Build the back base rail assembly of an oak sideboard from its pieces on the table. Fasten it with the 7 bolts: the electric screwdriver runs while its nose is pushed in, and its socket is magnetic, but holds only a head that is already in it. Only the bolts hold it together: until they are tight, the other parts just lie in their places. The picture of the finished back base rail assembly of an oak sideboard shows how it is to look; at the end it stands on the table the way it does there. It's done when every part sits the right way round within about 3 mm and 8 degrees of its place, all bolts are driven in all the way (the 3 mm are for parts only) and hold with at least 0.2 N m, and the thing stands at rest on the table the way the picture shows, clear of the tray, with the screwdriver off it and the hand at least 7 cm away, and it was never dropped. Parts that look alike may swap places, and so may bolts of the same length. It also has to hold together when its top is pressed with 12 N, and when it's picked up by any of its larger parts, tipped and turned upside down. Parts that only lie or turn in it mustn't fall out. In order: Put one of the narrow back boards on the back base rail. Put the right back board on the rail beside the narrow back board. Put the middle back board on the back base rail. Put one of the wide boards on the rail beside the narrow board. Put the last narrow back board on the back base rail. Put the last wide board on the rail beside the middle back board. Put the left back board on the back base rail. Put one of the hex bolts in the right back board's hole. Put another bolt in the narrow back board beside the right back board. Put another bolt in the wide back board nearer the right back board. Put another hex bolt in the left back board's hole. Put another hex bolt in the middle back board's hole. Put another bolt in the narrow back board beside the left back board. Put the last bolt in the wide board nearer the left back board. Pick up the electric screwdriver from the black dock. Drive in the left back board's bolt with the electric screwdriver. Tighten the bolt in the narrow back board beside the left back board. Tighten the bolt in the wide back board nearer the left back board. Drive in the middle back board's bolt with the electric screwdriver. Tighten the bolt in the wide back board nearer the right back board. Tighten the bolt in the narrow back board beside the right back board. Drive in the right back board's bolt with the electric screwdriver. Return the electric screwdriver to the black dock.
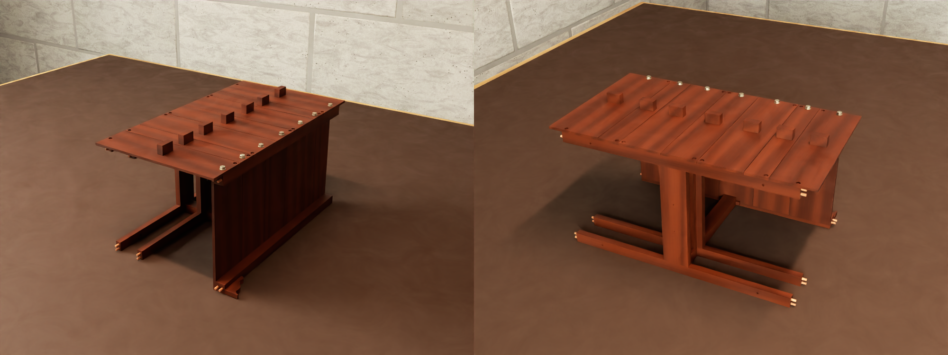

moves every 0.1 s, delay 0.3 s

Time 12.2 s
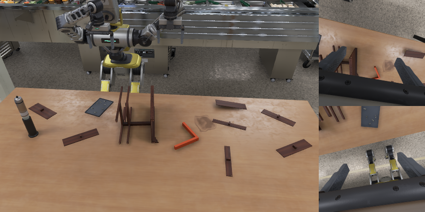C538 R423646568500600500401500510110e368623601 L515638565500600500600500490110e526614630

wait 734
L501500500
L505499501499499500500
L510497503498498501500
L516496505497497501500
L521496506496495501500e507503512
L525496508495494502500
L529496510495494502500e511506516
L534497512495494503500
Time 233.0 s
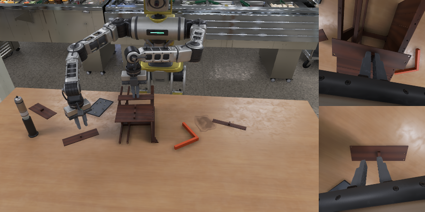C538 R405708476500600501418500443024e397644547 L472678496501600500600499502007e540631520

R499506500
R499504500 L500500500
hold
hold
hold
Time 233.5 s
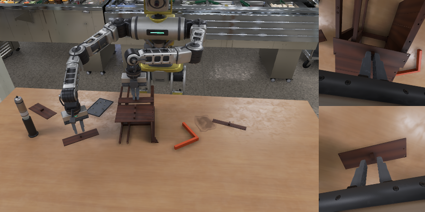C538 R402714476500600501411500455024e398646547 L472679496500600500600500502007e540631520

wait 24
L500502499499500499500
L500503499497499498500
L500504499495499497500
L500504500494499497500
L500504500495499497500e497496501
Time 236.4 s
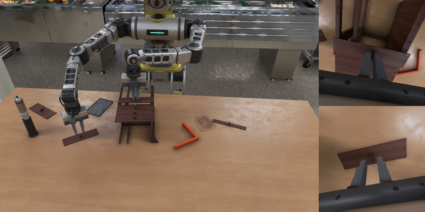C538 R402714476500600501411500454024e398646547 L472679496501600499600499502007e540631520

L500505500497499498500
R500501500 L499506500499499499500
L499507500500499499500
L500507500
L500500500500500500500
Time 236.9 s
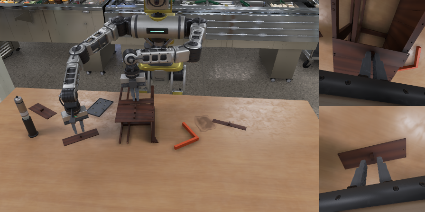C538 R402714476500600501411500454024e399645547 L472681496506599490600495504007e539630520

hold
R500500500
hold
hold
hold
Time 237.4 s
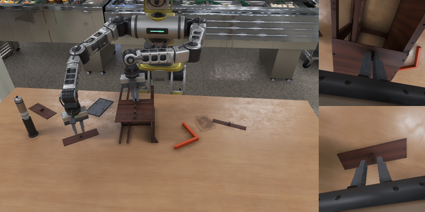C538 R402714476500600501411500454024e398645547 L472681496506599490600495505007e539630520

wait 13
L500498500501500499500
L500494500
L501493500501501502500
L502494500502503505500
L502498500503504506500
L501502500503504505500
L501502500502503503500
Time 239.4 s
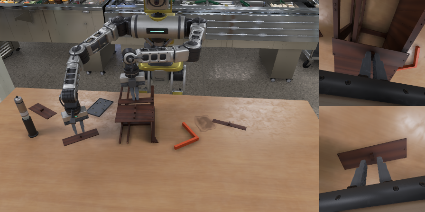C538 R402714476500600501411500454024e398645547 L472679496504600492600496503007e540630520

hold
L500500500
hold
hold
hold
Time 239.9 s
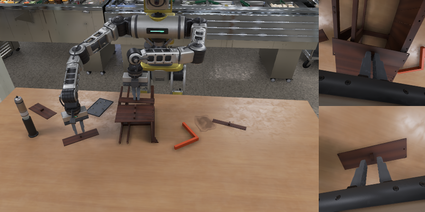C538 R402714476500600501411500454024e398645547 L473679496498600495600502498007e543631519

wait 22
L500501500
L499502500501499499500
L498504500502498498500
L498505500502498498500
L498505500502499498500
L498504500
L498505500
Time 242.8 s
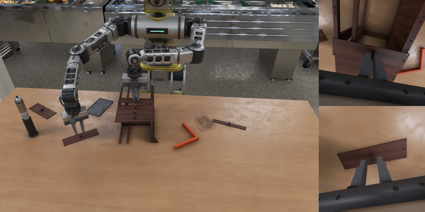C538 R402714476500600501411500454024e398645547 L472680496500600497600500500007e541632519

L499507500501500500500
L499508500
L500501499500500500500
L499500500500500500500
hold
